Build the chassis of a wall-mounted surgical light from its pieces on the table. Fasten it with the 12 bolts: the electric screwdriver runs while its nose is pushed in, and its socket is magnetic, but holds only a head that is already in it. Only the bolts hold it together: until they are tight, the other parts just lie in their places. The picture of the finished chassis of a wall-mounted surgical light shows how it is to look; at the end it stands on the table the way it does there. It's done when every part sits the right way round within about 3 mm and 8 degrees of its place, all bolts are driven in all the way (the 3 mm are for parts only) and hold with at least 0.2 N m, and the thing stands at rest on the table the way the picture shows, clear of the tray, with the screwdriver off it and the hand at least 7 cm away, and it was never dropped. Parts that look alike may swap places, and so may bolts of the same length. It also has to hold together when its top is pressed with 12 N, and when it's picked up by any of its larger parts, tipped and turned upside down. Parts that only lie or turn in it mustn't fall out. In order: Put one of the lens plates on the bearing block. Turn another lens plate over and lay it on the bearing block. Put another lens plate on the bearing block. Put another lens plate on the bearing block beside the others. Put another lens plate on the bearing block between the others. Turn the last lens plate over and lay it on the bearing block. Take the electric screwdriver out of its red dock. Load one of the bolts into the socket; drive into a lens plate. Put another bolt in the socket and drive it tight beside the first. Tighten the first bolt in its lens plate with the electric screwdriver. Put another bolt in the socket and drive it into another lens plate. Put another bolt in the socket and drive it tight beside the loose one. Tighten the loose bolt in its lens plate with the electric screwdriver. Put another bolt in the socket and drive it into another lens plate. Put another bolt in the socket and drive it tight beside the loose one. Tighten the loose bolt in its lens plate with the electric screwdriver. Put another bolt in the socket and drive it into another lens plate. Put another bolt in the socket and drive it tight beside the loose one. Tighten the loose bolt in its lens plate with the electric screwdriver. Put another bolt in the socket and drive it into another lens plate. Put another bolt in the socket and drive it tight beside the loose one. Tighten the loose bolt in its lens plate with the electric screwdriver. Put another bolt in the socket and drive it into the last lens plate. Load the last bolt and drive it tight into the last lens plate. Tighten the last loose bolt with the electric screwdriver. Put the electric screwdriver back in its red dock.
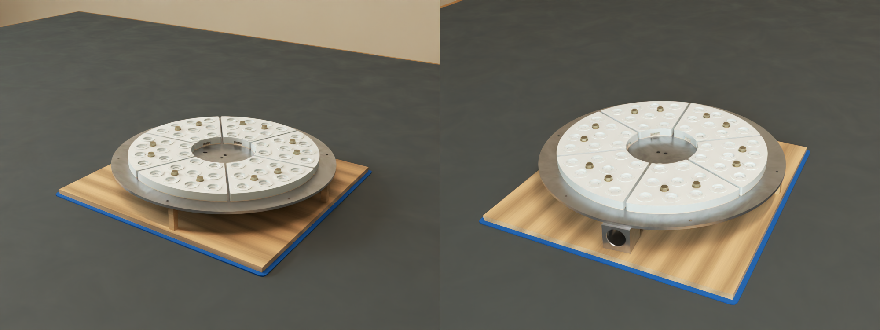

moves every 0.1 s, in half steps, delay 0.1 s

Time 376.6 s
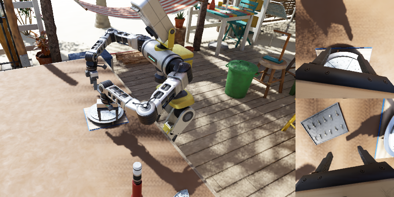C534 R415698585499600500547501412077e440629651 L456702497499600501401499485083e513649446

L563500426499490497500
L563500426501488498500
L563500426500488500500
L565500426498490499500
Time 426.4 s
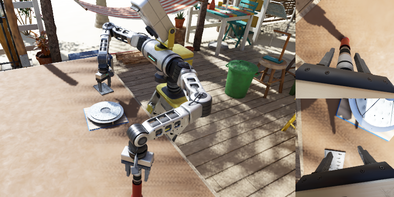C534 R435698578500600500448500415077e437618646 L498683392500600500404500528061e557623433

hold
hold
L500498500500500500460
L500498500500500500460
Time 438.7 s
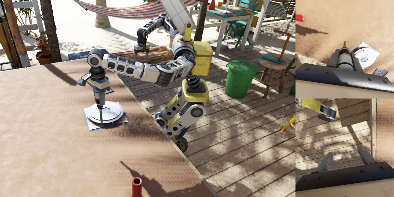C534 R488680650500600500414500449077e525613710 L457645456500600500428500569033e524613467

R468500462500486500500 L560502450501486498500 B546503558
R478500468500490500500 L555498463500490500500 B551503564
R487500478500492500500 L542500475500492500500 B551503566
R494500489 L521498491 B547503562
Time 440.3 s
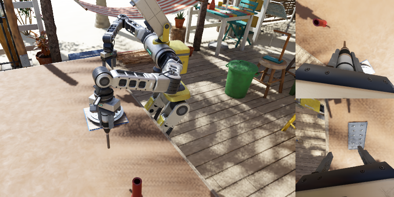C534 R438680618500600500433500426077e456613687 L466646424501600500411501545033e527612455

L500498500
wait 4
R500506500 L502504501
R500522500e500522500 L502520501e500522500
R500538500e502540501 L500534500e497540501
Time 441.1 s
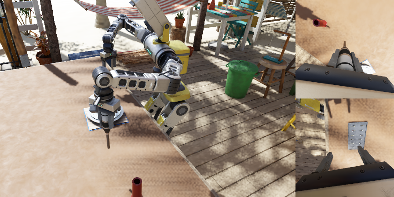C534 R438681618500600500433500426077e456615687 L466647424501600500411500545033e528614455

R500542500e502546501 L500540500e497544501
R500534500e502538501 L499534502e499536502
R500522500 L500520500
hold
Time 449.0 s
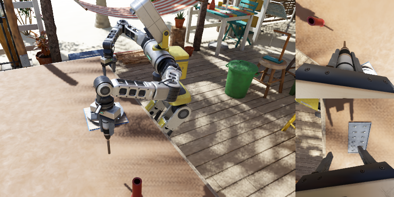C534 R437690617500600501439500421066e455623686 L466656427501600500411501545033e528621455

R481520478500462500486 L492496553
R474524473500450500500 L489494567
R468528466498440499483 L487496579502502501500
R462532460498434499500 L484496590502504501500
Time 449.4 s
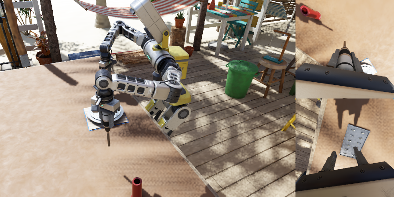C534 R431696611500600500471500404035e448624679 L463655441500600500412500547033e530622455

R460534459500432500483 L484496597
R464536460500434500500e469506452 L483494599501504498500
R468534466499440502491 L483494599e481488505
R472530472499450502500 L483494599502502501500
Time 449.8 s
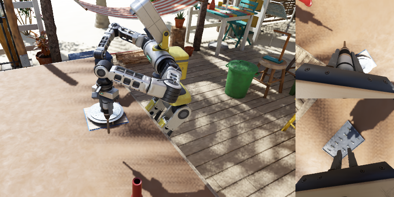C534 R423704602500600501520500402009e441625668 L460655462501600500413501549033e528621455

R480528479500462500500 L483494599502504501500
R487526484498474499500 L484496597
R491518490497484501500 L482494598500502500500e462476515
R495512496499492502500 L481492600500504500500
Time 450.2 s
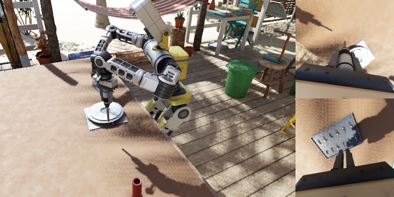C534 R420709599500600500541500409009e439628664 L456654484501600500414501551033e520617458

R498508499 L483494600
L483496599502502501500
L484496597502504501500e450474530
L483496599
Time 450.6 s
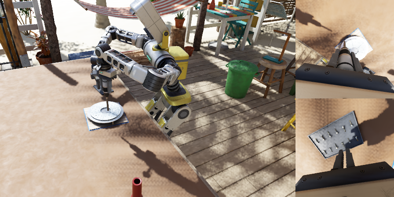C534 R420710599500600500542500409009e438629663 L452653505501600500415501553033e509612463

L483496599500502500500
L484496597500504500500
L484494597e446476552
L484494597502502501500
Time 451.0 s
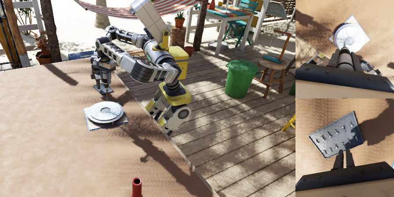C534 R420710599500600500542500409009e438629663 L449652527501600500416501555033e496607474

L485494595502502501500
L484498590500504500500
L485500584e457484561
L486506576502502501500
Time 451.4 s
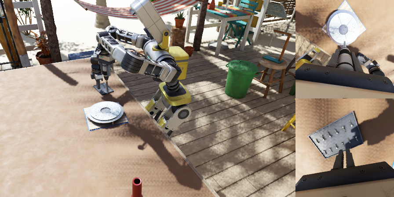C534 R420710599500600500542500409009e438629663 L445652547501600500418501557033e485603488

L487510561501502503500
L488514549
L491514535
L494514521
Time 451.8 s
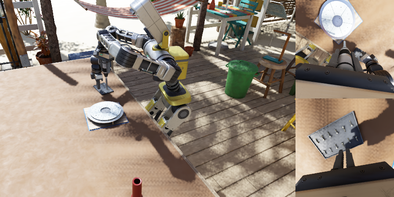C534 R420710599500600500542500409009e438629663 L442655559500600500418500557033e479603496

L498512512
L498510506
L499506504
hold
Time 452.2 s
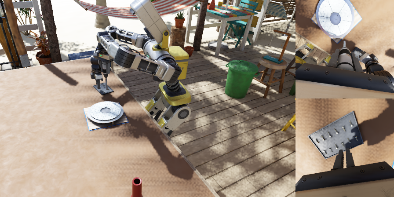C534 R420710599500600500542500409009e438629663 L442658561500600500418500557033e478604498

hold
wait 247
R502502501500498500500
R504504501500494500500
R505508504500490500500
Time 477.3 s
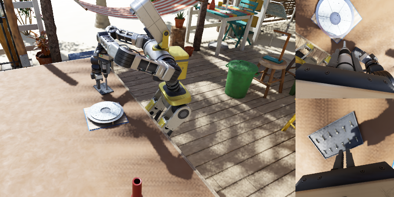C534 R420710599500600500544500410009e438629663 L442658561500600500418500557033e478604498

R507510505500486500500
R507510505500486500500
R505512504500488500500
R503512503500490500500
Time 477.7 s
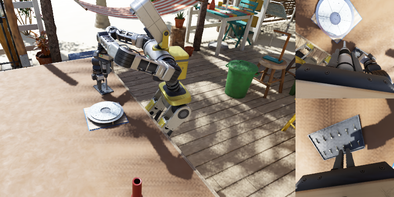C534 R421713600500600500553500415009e439630664 L442658561500600500418500557033e478604498

R504512501500494500500
R502510501
R500508500
R500506500
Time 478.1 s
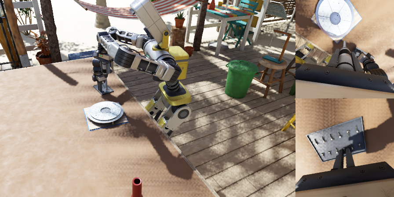C534 R422715600500600500555500416009e438631664 L442658561500600500418500557033e478604498

R500504500
hold
R500504500500500500491
hold
R500504500
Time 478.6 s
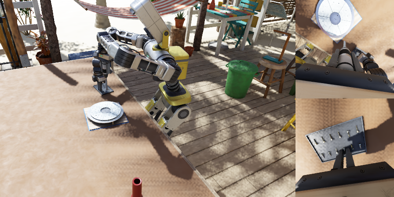C534 R422715600500600500555500416002e438631664 L442658561500600500418500557033e478604498

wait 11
R500502500
R500500500
R500496500
R503490499496504499500
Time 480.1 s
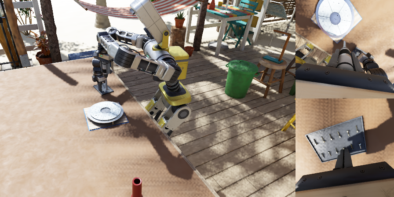C534 R422715600500600500555500416001e438631664 L442658561500600500418500557033e478604498

R505486493491510495500
R507484488487520491500
R512484481482528485500
R516482476476536480500
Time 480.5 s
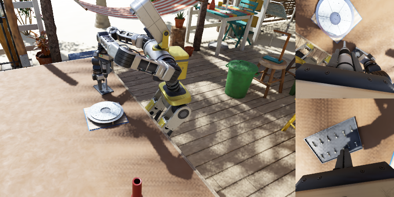C534 R424712597506599490542488410001e440632667 L442658561500600500418500557033e478604498

R518482470470544473500
R520484465466550465500
R519484462466554461500
R521482463468554455500
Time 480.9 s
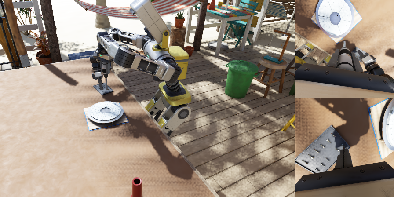C534 R428708590521590462501461408001e444637674 L442658561500600500418500557033e478604498

R523482462468552449500
R521482461470548445500
R520480465473544442500e511530511
R520480465474540439500
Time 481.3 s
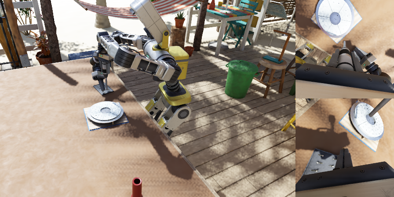C534 R432704581534567434450453427001e447644678 L442658561500600500418500557033e478604498

R520480465476534435500
R520480465477530433500
R520478465480524436500
R520482465481518443500
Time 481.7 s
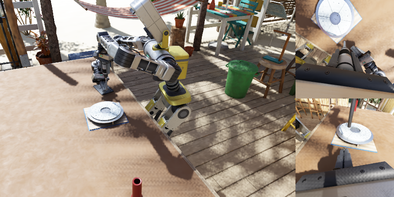C534 R437699574542535416417476449001e448653677 L442658561500600500418500557033e478604498

R520486465486514454500
R519488467490510464500e497524486
R517490468493506474500
R513494473495504485500
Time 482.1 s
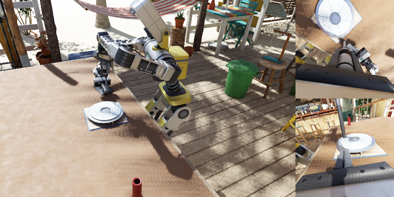C534 R440696566542515410409498458001e448659674 L442658561500600500418500557033e478605498

R511498478496502494500
R508500484499500497500
R504500489
hold
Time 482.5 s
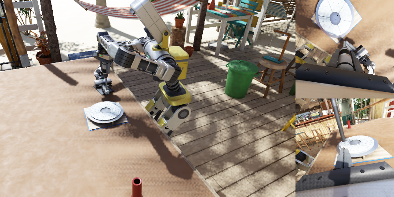C534 R442696562542512410409501458001e447661672 L442658561500600500418500557033e478604498

hold
hold
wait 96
L501502503
L500504506
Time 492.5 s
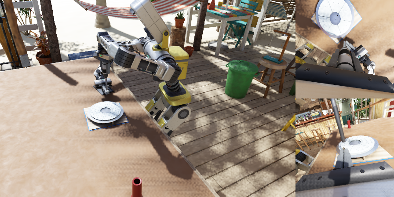C534 R442696562542512410409500458001e447661672 L442658561500600500418500557033e478605498

L500508511
L502512511
L503510510
L500508504
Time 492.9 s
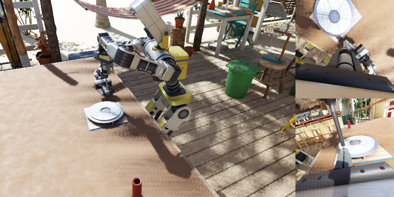C534 R442696562542512410409500458001e447661672 L442660563500600500418500557033e477605499

L499506502
L500504500
L502504501
L500506500
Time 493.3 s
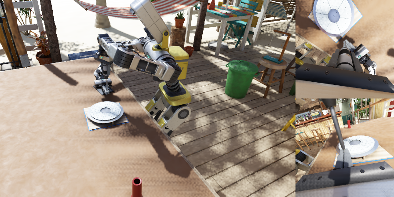C534 R442696562542513410409501458001e447661672 L442662563500600500418500557033e476606499

L500510500
L500510500
L501512498
L500512500
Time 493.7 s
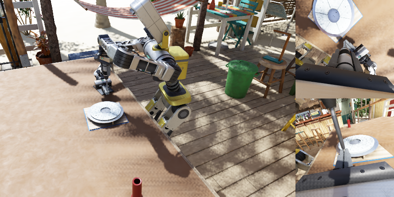C534 R442697562541514410409501458001e447661672 L442663563500600500418500557033e476607499

L500512500
hold
L500506500
L500500500
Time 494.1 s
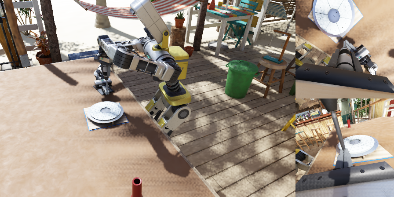C534 R442697562541513410409501458001e447661672 L442663563500600500418500557033e476607499

L500498500
hold
L502502501
Le501494503
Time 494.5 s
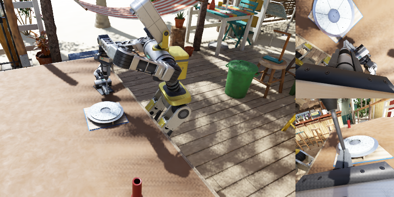C534 R442696562542513410409500458001e447661672 L442663563500600500418500557033e476607499

L499502502
hold
hold
hold
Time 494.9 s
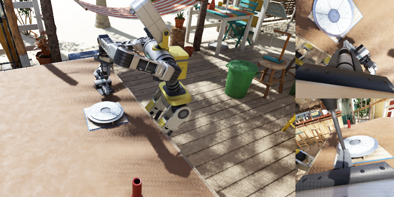C534 R442696562542513410409500458001e447661672 L442663563500600500418500557033e476606500

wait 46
R500498500498500499515
R500498500498500499507
hold
hold
